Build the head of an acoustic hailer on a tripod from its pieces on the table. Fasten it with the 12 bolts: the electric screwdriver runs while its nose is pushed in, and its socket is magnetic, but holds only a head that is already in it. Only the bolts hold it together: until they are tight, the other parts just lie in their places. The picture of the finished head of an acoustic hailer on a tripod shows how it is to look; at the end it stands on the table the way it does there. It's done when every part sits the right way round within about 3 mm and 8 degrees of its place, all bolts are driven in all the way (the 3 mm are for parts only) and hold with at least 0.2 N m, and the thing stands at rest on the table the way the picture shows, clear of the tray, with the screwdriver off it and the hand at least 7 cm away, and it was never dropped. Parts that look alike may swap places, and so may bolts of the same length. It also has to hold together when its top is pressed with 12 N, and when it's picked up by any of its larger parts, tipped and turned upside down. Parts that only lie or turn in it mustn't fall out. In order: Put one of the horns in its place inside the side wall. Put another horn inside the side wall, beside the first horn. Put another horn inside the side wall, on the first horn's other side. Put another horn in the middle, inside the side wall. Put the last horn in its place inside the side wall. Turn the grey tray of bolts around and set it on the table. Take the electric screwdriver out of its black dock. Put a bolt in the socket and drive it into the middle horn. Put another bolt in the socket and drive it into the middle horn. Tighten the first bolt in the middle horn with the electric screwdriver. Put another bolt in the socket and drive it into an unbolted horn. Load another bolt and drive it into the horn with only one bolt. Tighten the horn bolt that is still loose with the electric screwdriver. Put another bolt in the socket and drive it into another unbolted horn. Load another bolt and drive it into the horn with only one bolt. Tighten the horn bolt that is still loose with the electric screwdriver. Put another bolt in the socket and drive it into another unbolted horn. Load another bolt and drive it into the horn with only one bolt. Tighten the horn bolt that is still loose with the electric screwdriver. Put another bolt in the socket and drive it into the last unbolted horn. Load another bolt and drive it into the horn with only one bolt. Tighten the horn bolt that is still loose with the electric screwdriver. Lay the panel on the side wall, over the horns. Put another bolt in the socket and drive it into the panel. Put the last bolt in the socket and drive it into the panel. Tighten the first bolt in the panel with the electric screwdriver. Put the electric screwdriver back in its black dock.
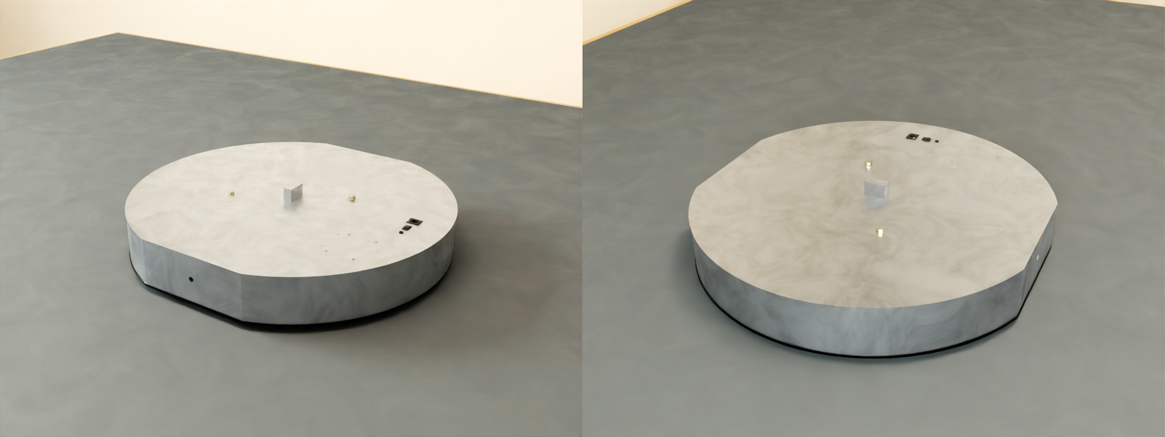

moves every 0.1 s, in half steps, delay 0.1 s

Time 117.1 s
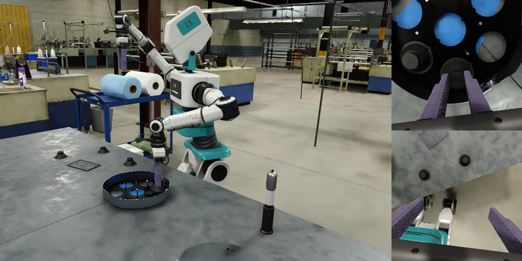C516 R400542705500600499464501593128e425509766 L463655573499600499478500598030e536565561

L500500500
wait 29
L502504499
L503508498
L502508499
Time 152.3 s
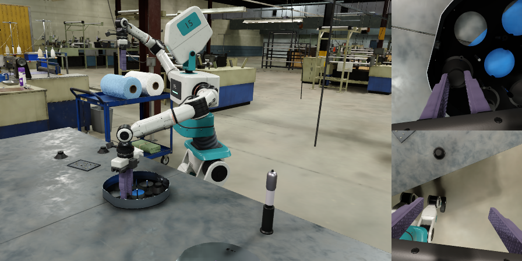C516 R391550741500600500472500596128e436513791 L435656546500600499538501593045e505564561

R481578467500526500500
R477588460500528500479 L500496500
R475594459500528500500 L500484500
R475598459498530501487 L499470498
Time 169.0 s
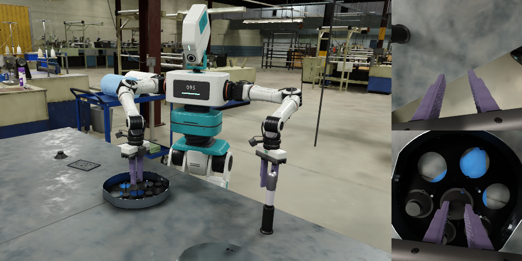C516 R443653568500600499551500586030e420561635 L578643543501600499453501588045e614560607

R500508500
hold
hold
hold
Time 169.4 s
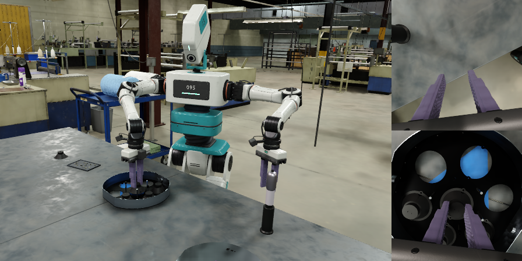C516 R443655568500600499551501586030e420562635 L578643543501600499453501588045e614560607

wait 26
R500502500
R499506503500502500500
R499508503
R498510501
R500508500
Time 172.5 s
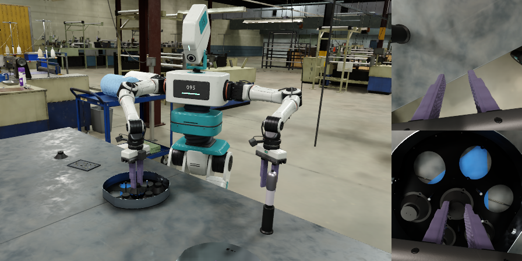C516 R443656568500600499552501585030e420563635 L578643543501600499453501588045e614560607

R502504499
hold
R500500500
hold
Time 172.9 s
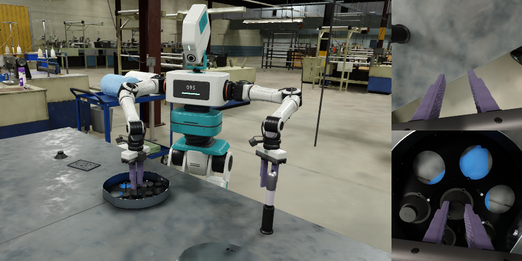C516 R443657568500600499552501585030e420563635 L578643543501600499453501588045e614560607

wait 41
R500500500500500500515
R500500500500500500514
hold
hold
hold
hold
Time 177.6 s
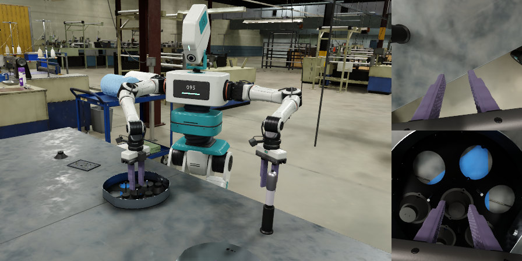C516 R443657568500600499552501585044e420563635 L578643543501600499453501588045e614560607

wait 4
R500494500
R500482500
R497468502e490470503
R491456508 Le500500500
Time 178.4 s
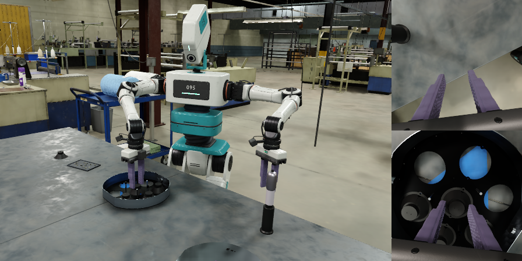C516 R443653568500600499552501585044e419560635 L578643543501600500453501588045e614559607

R480452517500502500504
R464458529500506500500e455458527
R446464539500508500500
R430484555502510499500
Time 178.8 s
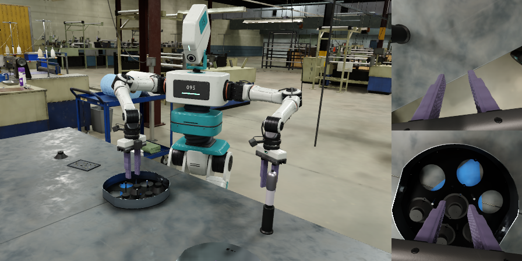C516 R435644574500600498555501583044e409551641 L578643543501600499453501588045e614561607

R423494562502510499500
R418500565502510499500
R418502565500510500500
R419502564501512502500
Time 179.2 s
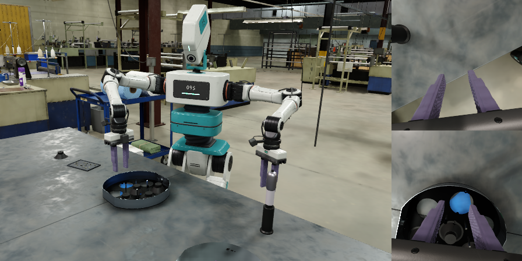C516 R417643588500600498561502579048e393547655 L578643543500600499453501588045e614561607

R420502566503512501500
R420502566502510499505e445510572
R419504564502510499503e445520577
R418504565503510501500
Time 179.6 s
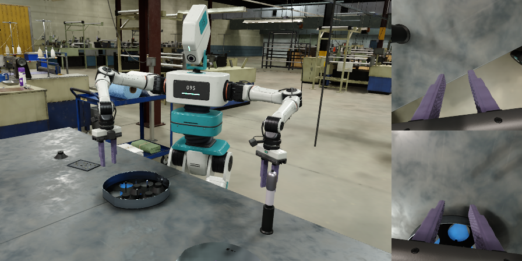C516 R400644602500600499568501573053e381549671 L578643543501600500453501588045e614560607

R418504565501510502500
R422504565501510502500
R424500564500512500500e473524576
R420500566500512500500
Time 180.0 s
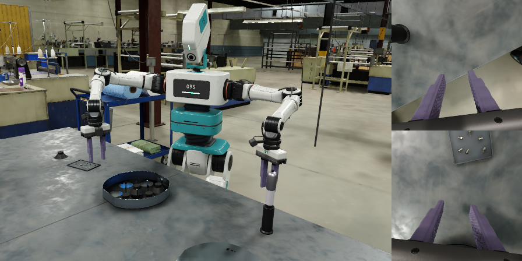C516 R382644617500600498574501568051e374552688 L578643543501600499453501588045e614560607

R420500569503510501503
R420500569503510501500
R420502569500510500504
R420498566500512500500
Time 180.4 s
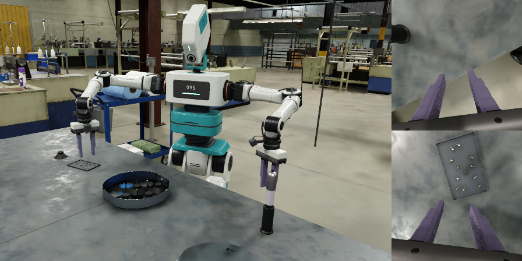C516 R365644632500600499579501562055e372556704 L578643543501600499453501588045e614560607

R420498566501512502500
R422500565501510502500
R422502568501510502500
R419500567501510502500
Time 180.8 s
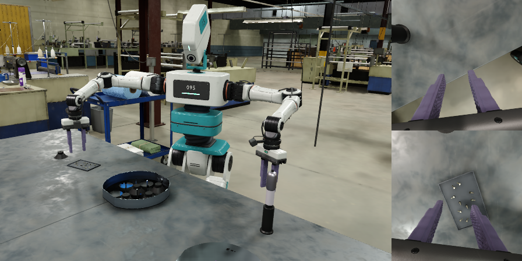C516 R348644647499600499584501555055e372559716 L578643543501600499453501588045e614560607

R419500567501510502503
R420500566500512500500
R420500566500512500504
R421504563501510502500
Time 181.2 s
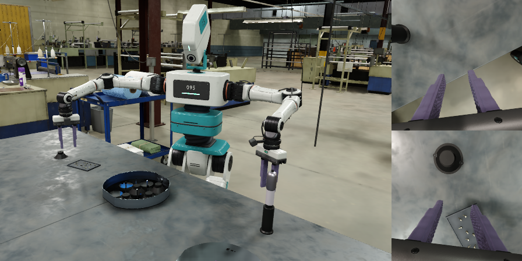C516 R330644662500600499588501548055e373561721 L578643543501600499453501588045e614560607

R427508557501510502505
R441512546501508502500
R458514534501506502500
R476514522
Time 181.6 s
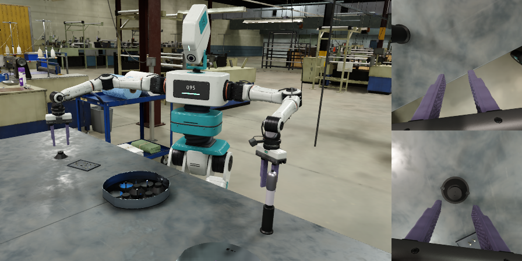C516 R317647672500600499591501542060e372562720 L578643543501600499453501588045e614560607

R487510510
hold
hold
hold
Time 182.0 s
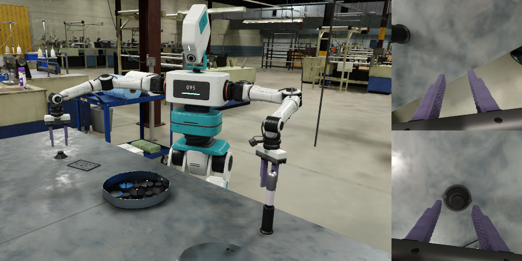C516 R315648674499600499591501542060e372562719 L578643543501600499453501588045e614560607

hold
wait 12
R500504500
R500510500
R500518500
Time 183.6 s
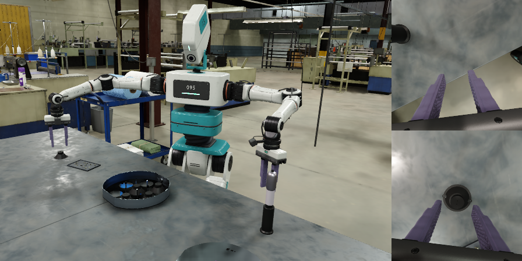C516 R315649674499600499591501542060e372562719 L578643543501600499453501588045e614560607

R501528502
R501534502
R498536501
R500532500
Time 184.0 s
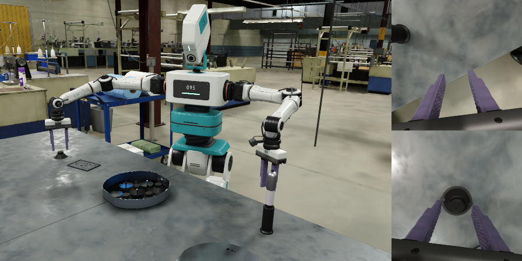C516 R315656674499600500591501542060e372563716 L578643543501600499453501588045e614560607

R500522500
R498510501
R500504500
hold
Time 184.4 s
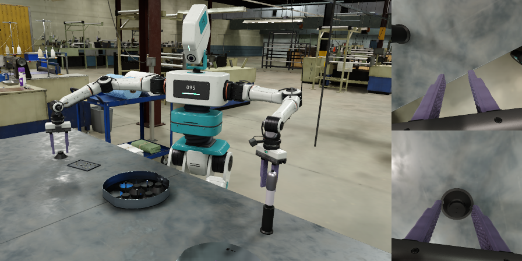C516 R315659674499600499591501542060e372564715 L578643543501600499453501588045e614560607

hold
R500500500500500500462
hold
hold
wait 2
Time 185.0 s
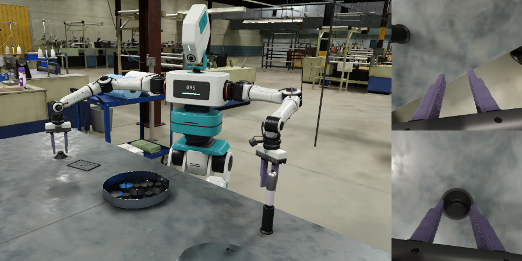C516 R315659674499600499591501542031e372564715 L578643543501600499453501588045e614560607

hold
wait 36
R500496500
R500486500
R502472499
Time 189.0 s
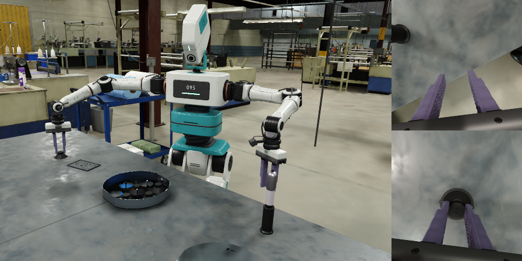C516 R315658674499600499591501542030e372564716 L578643543501600499453501588045e614560607

R504452495500502500500
R509440492
R522440482502506499500
R538452470502512499500
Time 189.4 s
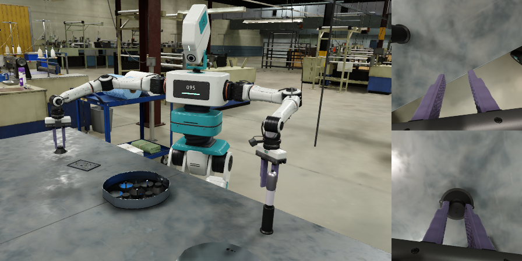C516 R318646672499600499592501540030e372562721 L578643543501600499453501588045e614560607

R551470453500518500500
R564486443500522500500
R575496439499522498500
R580500439499524498500e497490488
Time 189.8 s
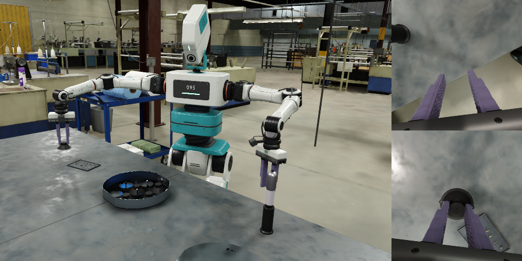C516 R329642662498600500596502527030e373562722 L578643543501600499453501588045e614560607

R583500439499526498500
R584500441499526498500
R581498440499524498500
R580496439499524498500e497486460
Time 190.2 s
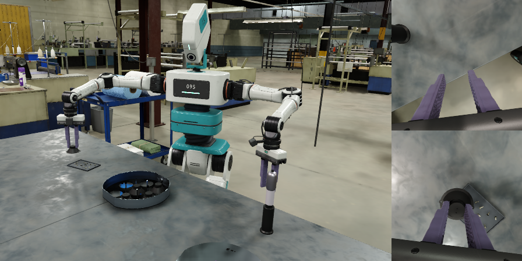C516 R347642648498600500600502508030e372560717 L578643543501600499453501588045e614560607

R582498435501526497500
R583498432500526500500
R582500435500524500500e501486443
R581500436499524498500
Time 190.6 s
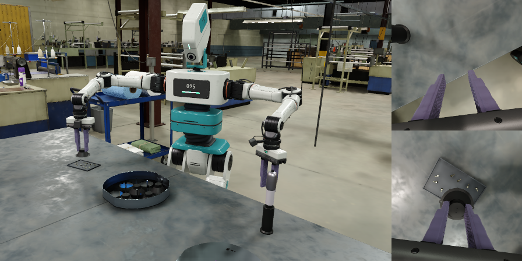C516 R365641633498600500599502490030e371556705 L578643543501600499453501588045e614560607

R580498439499526498500
R583498439500526500500
R582500438500526500500e515486431
R582502438499524498500
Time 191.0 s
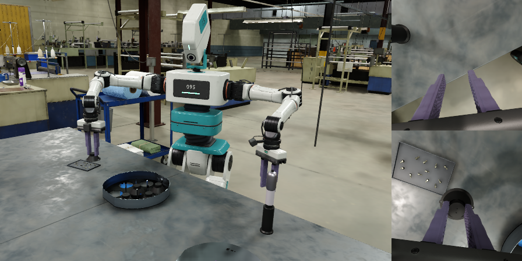C516 R382641619499600501596501471030e374554690 L578643543501600499453501588045e614560607

R579500441497524499500
R577500442498526501500
R578500440500526500500e534490424
R582502438499524498500
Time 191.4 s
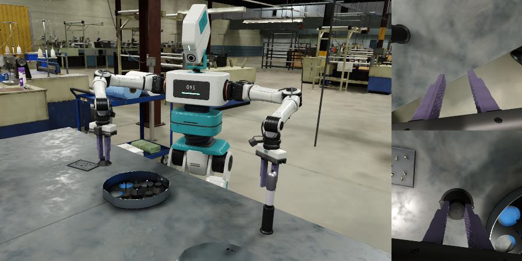C516 R400641606499600500588501453030e380552673 L578642543501600499453501588045e614560607

R581500436499524498500
R578500435500524500500
R572506441498522501500
R563516449498520501500
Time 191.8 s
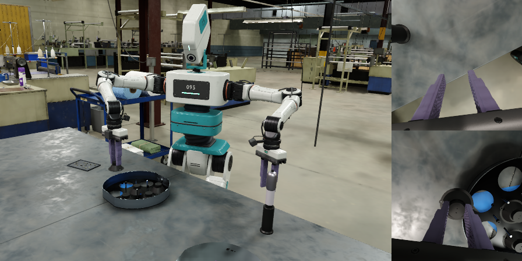C516 R419642590499600501577502436030e390553657 L578643543501600499453501588045e614560607

R545530462497514499500
R531540474499508498500
R513544487499504498500
R504540495498502501500
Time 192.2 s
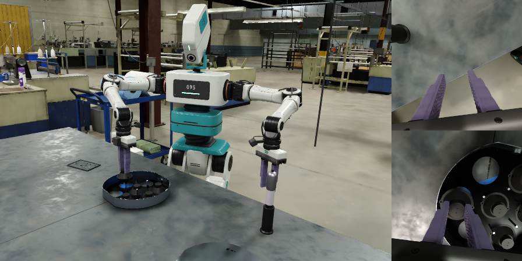C516 R426649584499600501572501430030e397558650 L578643543501600499453501588045e614560607

R500532500
R501522502
hold
R500502500
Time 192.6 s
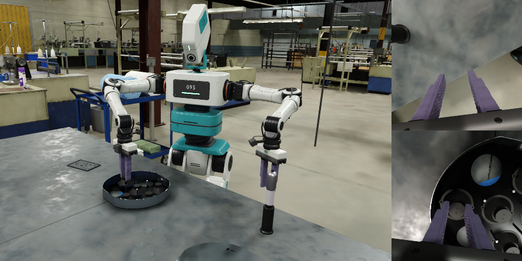C516 R426655584499600500571501430030e397560649 L578643543501600499453501588045e614560607

hold
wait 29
R500504500
R499508498
R500508500
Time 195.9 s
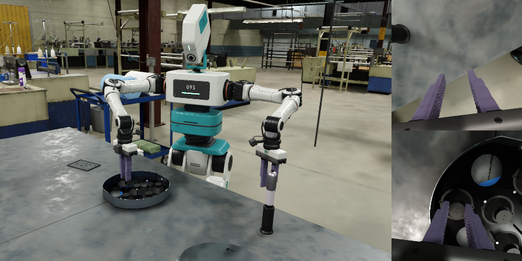C516 R426656584499600500571501430030e397561649 L578643543501600499453501588045e614560607

R500506500
R500504500
hold
hold
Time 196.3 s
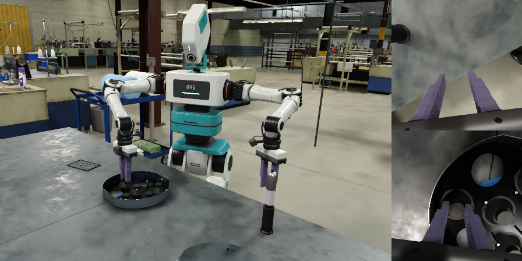C516 R426657584499600500571501430030e398561649 L578643543501600499453501588045e614560607

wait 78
R500500500500500500515
hold
hold
hold
hold
hold
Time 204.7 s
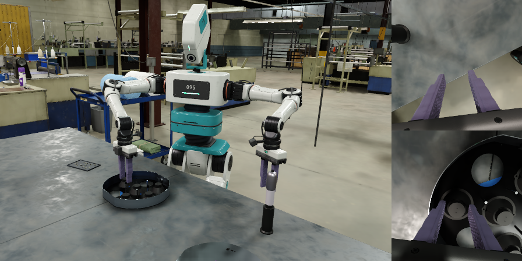C516 R426657584499600500571501430045e398561649 L578643543501600499453501588045e614560607

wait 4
R500494500
R502480499e500482500
R502464499 Le500498500
R502452499
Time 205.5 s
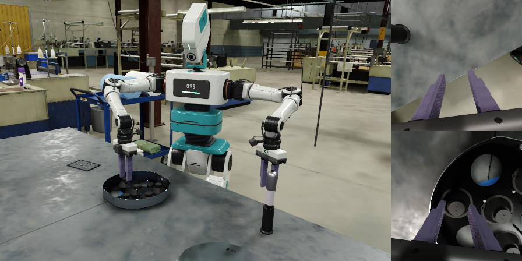C516 R426652583499600500571501430045e397558649 L577642542500600499453501588045e614559607

R500452500
R499454498
R500470500
hold
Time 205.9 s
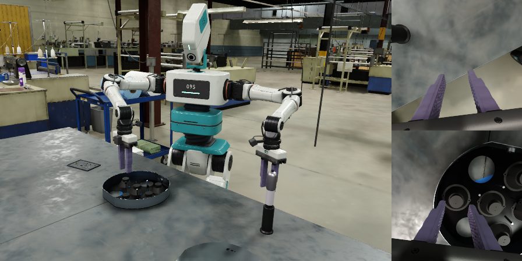C516 R426643583499600500571501430045e396554650 L578643543501600499453501588045e614560607

R500498500
hold
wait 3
R498500504 L495500499 B500500493
R486500511500504500500 L480500491500504500500 B500500481
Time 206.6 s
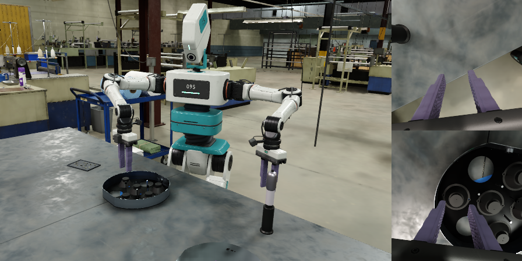C516 R425643584499600500571501429045e396554651 L576643542500600499454501589045e613560606

R468500521500508500500 L457500482500508500500 B500500466
R458502532500510500500 L440498477500510500500 B500500453
R458502539499512498500 L435498481499512498500 B500500442
R464500538499510498500 L440498485499510498500 B500500434
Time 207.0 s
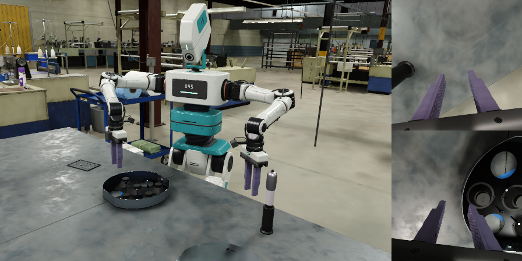C516 R407643600499600500558501418045e385553675 L549643533500600500470500595045e591560588

R474498531502508499500 L450500490500508500500 B500500430
R484500524502506499500 L465500495500506500500 B500500429
R491500512 L483500499498504501500 B500500431
R499500503 L500500500498500501500 B500500436
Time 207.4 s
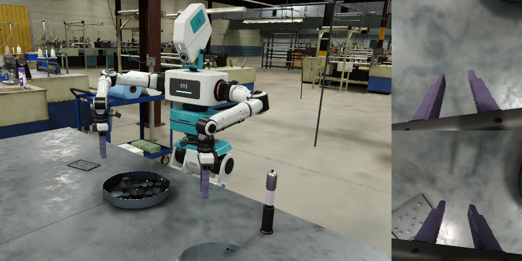C516 R385643631500600500534500406045e381553708 L503643528501600500497500600045e558561572

R507498489501498502500 L516500500 B500500444
R512500477501496502500 L532500495500496500500 B500500454
R515500466500492500500 L547500493500492500500 B500500467
R519500454500490500500 L559502493500490500500 B500500482
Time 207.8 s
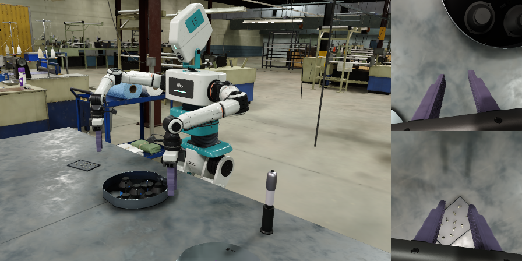C516 R377643649499600501520501402045e385554722 L480643531501600499511501599045e545560567

R521498446500488500500 L568502490501488502500
R523500449501488502500 L567500491501488502500
R516500465501492502500 L548500495500492500500
R506500483500496500500 L522500498500496500500
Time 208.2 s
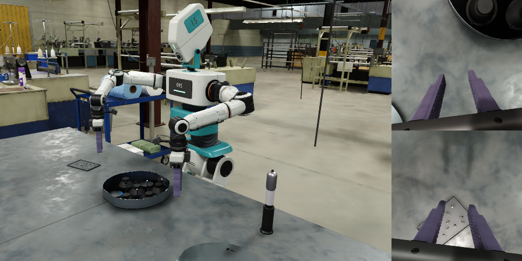C516 R381643640499600501527501404045e387555713 L491643529500600499504501600045e555561568

R500500493 L507500500
L503500501
hold
R500500500
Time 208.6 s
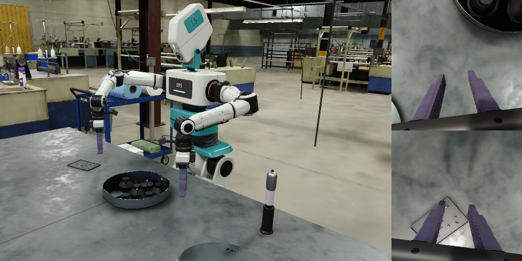C516 R381643639499600501528501404045e387555712 L493643529500600499503501600045e556561568

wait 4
R500500500500500500505
R496500500500504500500
R488500503500510500521
R475502505500522500500
